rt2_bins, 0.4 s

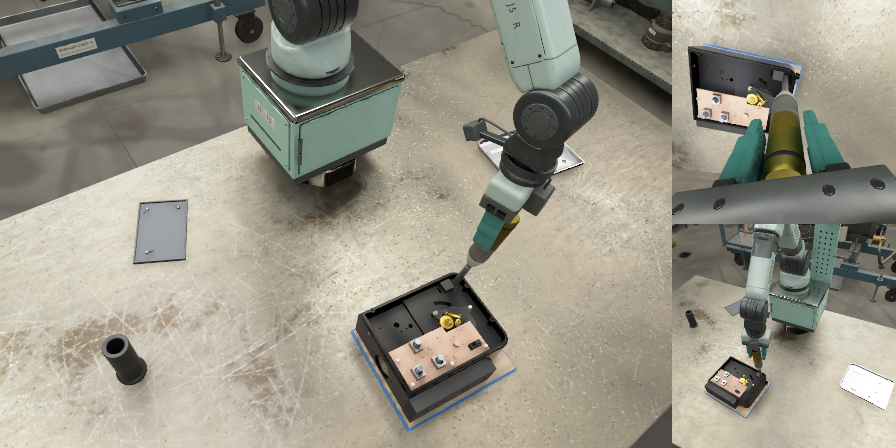R 455 1 239, 3 -4 -100, -26 96 -4, 42. Camera 662 -489 829, -46 40 -80, 57 82 8

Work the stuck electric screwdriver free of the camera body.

0 129 128 122 128 140 128 142
